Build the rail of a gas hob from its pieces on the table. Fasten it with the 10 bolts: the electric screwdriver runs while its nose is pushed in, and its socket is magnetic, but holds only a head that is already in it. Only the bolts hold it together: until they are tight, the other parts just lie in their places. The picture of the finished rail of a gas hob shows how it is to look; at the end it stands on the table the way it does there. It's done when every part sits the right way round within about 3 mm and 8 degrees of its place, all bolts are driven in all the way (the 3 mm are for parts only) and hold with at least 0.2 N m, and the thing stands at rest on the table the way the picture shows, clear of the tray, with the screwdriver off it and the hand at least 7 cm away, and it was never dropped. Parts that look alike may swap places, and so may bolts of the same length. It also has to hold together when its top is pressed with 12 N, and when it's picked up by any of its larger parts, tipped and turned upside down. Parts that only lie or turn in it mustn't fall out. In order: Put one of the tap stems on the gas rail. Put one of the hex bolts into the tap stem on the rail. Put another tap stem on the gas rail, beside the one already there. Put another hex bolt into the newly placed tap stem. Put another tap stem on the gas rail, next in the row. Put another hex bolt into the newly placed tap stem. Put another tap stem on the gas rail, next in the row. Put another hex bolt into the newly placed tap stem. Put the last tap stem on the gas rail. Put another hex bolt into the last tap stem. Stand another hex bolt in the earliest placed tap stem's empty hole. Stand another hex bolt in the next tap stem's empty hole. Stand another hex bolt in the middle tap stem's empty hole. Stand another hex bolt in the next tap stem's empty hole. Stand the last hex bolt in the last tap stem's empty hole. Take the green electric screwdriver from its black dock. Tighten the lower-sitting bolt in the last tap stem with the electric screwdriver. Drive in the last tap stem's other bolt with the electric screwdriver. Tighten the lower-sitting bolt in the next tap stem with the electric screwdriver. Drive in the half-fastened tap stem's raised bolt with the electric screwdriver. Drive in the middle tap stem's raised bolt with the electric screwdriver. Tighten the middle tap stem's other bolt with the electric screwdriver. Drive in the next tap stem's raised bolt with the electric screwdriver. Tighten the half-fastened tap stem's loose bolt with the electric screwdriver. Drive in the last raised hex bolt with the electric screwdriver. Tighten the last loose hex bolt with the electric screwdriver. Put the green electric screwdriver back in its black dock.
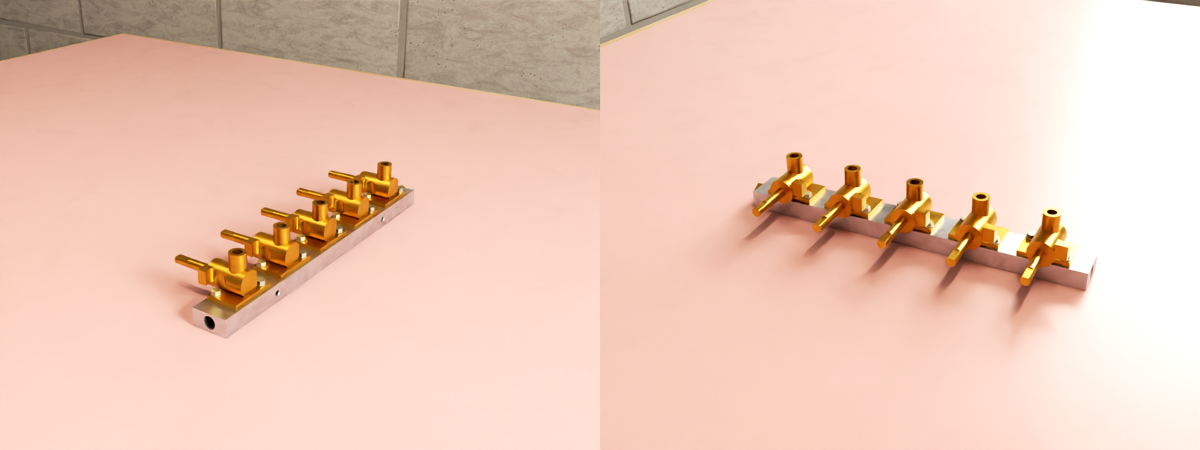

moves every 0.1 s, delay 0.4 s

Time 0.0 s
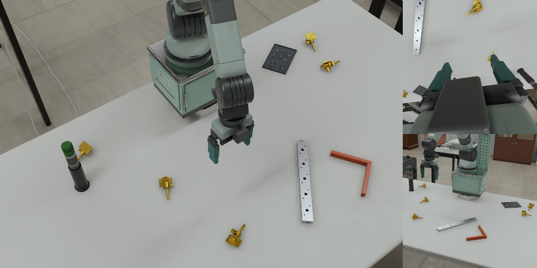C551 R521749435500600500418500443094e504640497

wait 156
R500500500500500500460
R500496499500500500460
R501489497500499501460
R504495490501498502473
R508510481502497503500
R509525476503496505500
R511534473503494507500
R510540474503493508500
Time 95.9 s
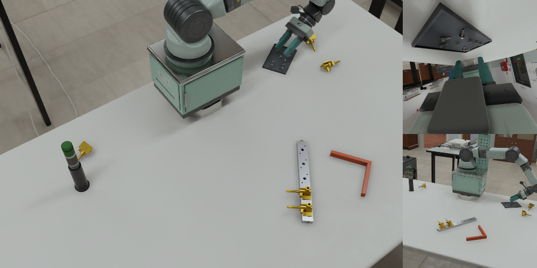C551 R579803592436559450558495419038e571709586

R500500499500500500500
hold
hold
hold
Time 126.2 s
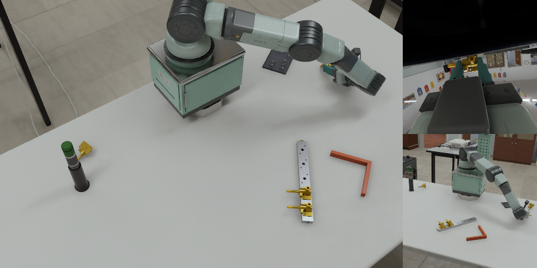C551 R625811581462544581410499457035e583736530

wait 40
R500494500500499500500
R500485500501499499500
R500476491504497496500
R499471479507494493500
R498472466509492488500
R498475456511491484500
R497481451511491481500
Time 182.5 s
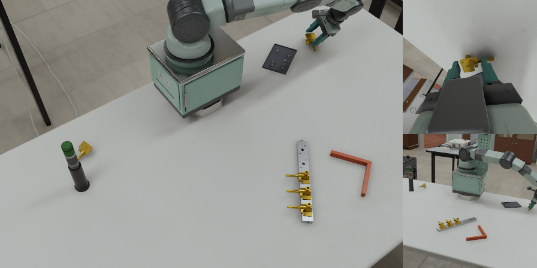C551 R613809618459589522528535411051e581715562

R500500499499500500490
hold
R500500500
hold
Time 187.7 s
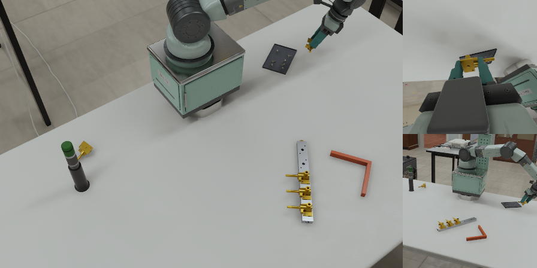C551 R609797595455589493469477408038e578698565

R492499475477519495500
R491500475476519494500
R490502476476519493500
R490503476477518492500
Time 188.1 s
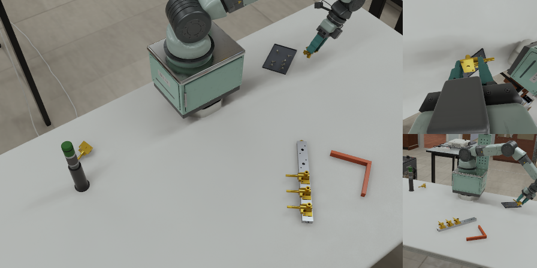C551 R606796584453585477443451434038e576696569

R489503475477517491500
R489504475477517490500
R488507475476517490500
R488510475476516489500
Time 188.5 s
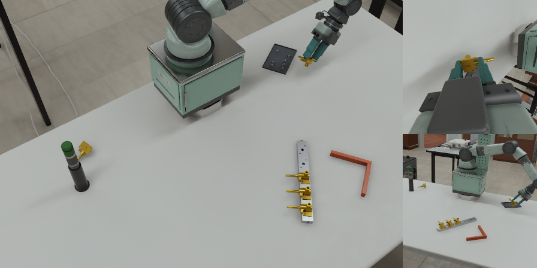C551 R602797573452579462424441474038e573695575

R490514478478514489500
R493518485483511491500
R496519491488507493500
R498515496494503497500
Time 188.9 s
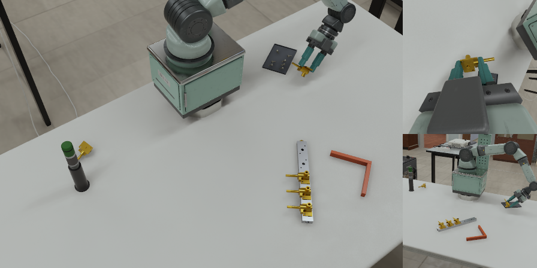C551 R597799562451571449414451514038e571698581

R499510500498501499500
R500505500
hold
hold
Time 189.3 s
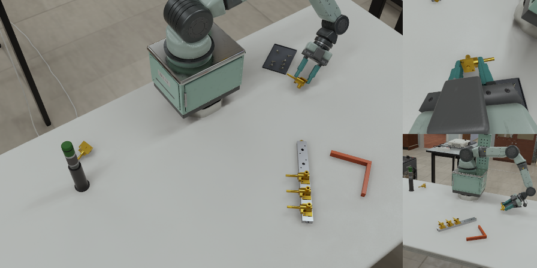C551 R594806555451563440413470539038e570707586

hold
hold
R500500501
R500501501
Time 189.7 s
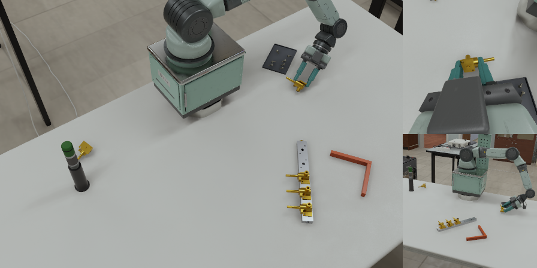C551 R594809555451562439413472540038e570709587

R500503500
R500504500
R500503500
R500503500
R500500500
hold
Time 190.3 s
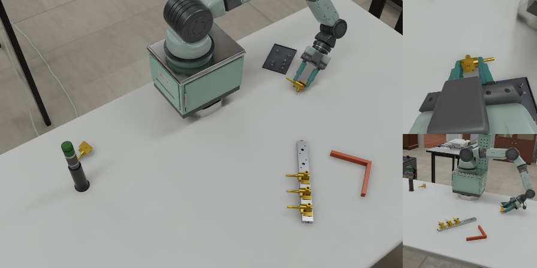C551 R594810555451562439413471540038e571710587

hold
hold
hold
hold
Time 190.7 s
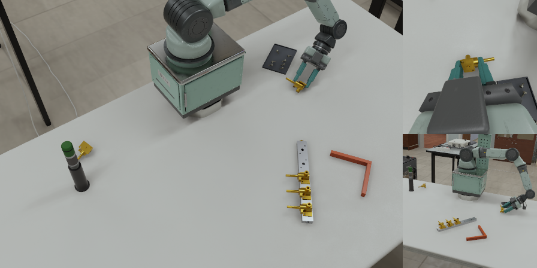C551 R594810555451562439413472541038e571711587

hold
hold
R500500500500500500515
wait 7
R501499501
R503496504
R505493506
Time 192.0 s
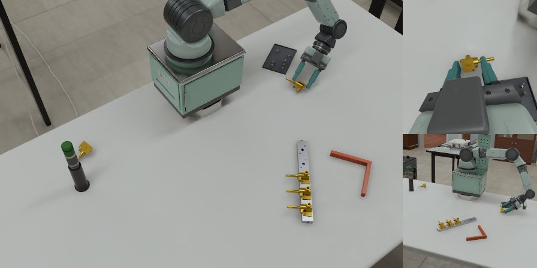C551 R594810555451563439413472540053e571710587

R507492509
R507492508
R506493507
R503495504
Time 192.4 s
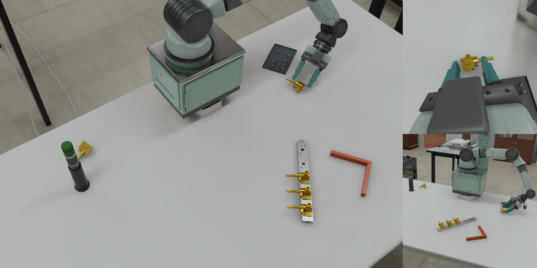C551 R595809556451562439413472540053e571710587

R502498502
hold
R500500500
hold
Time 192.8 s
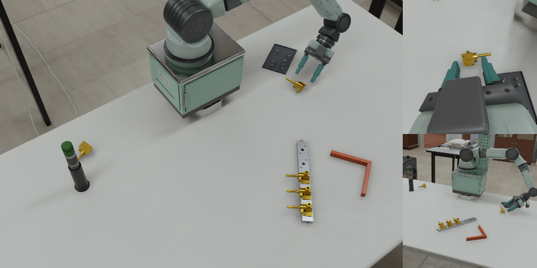C551 R597806559451562439413472540053e570710587

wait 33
R500500500500500500497
R500496500500498500500
R500491499502495501500
R501488498504488502500
R501488496506482503500
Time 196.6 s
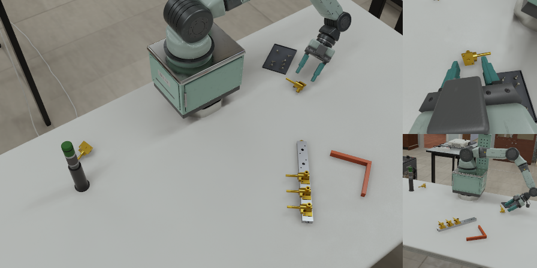C551 R597805559451562439413472540053e570710587

R501488495508477505500
R501488493509474506500
R501490493509473507500
R500492493509473507500
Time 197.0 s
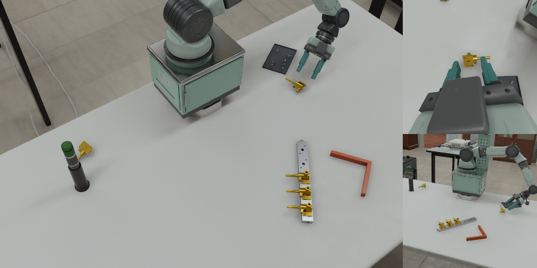C551 R598802559458564436409468528050e569705588

R499494492510473508500
R499495492510473508500
R500496493510473508500
R499497494510473508500
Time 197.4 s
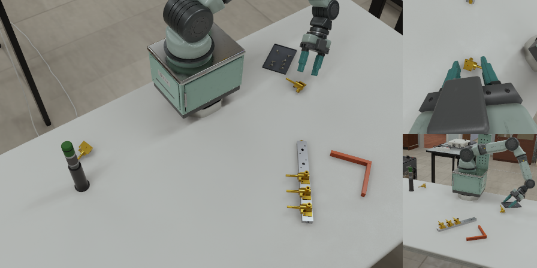C551 R598797556477570432410459488050e564692589

R498498494510474507500
R498498493511474507500
R499499493512473507500
R499499495512474506500
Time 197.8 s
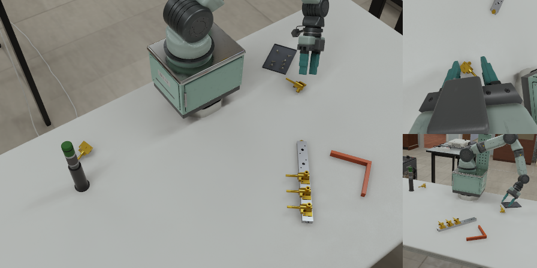C551 R598795553495578438429453447050e560680586

R498499495513474505500
R497500494514474504500
R497500495515474503500
R497499496515476502500
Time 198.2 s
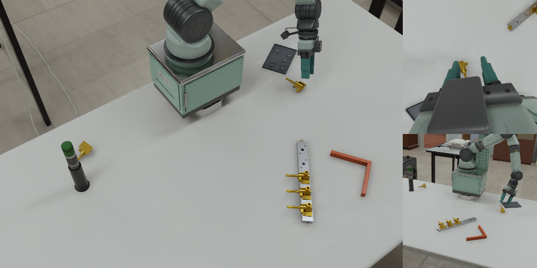C551 R597795550509587452461459418050e558670579

R497499495517476500500
R496499496518477499500
R496499495519477498500
R496499495520478496500e507500454
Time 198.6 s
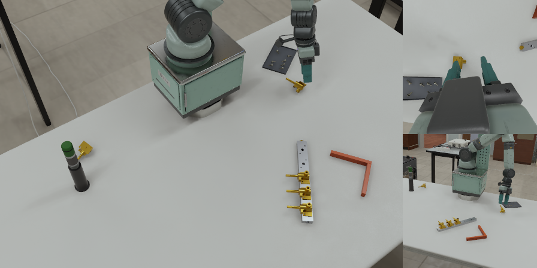C551 R596795548518596477498477403050e558663568

R495499495520478495500
R494499495520478494500
R495501495520479493500
R495502495520480492500
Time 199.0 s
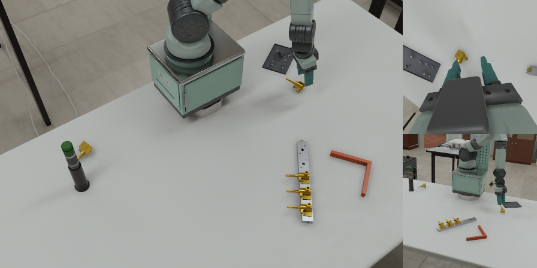C551 R594794546522597510532502405050e559659550

R495505498520481491500
R496508501519481490500
R497508504517483490500e514533472
R499507505514486491500
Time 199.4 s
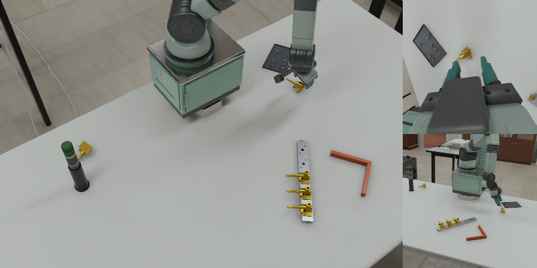C551 R592794544522587545562523425050e563662532

R500505505509491494500
R500504504505495496500
R500502503503497497500
R500501500501499499500
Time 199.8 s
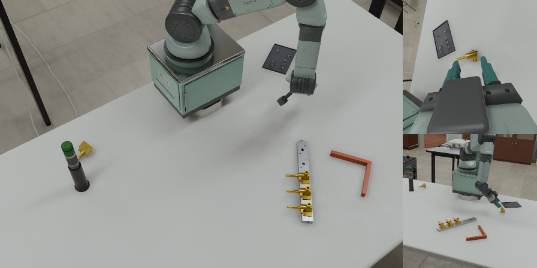C551 R590797545517568571582530451050e569675516

hold
hold
hold
hold
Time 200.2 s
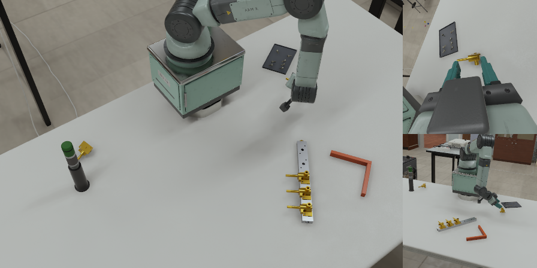C551 R590798546515562577587528460050e571681512

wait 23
R500500501500500500494
R501504502
R501509502
R501513503500500500504
R501516504
R502518505
R502518505
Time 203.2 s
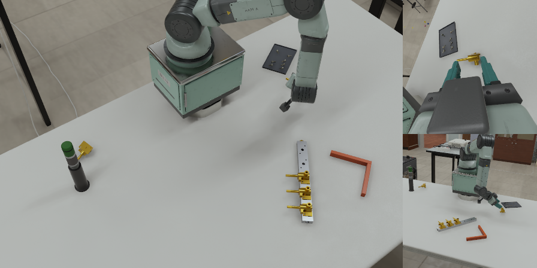C551 R591799546515562577587528460050e571682512

R502514507
R501510508
R501506508
R501505506
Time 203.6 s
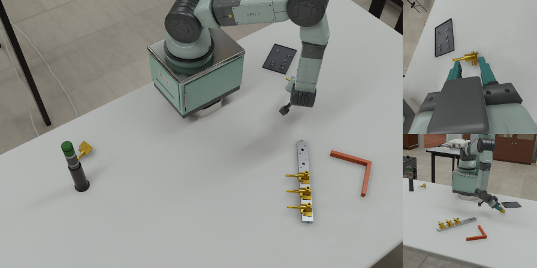C551 R591805548515562577587528460044e574688512

R501503504
R501502503
hold
hold
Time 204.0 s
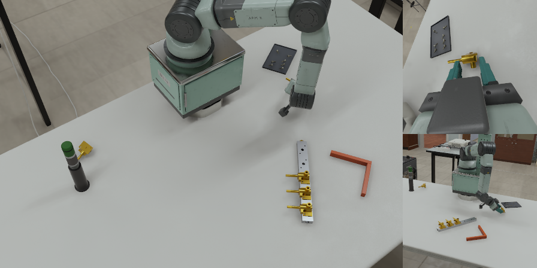C551 R592810551515562577587528460044e576692512

R500500500500501500460
R500500500500501500460
R500500500500500500460
R500500499500500500465
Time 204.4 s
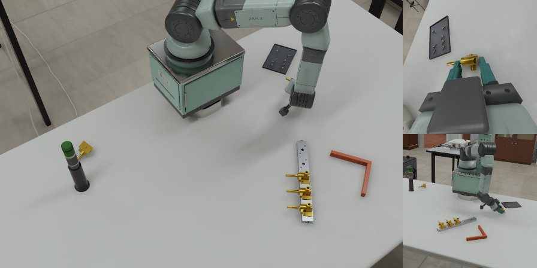C551 R592811553515562577587528460044e576693513

hold
hold
R500500500
hold
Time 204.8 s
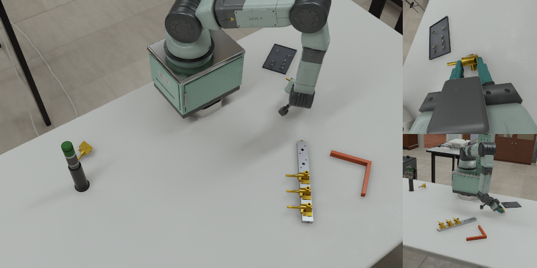C551 R592811553516562577587528459035e576693513

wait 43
R500497500
R500489500
R500480498497499499500
R500471493490497497500
R499466486482496495500
R498467477476497494500
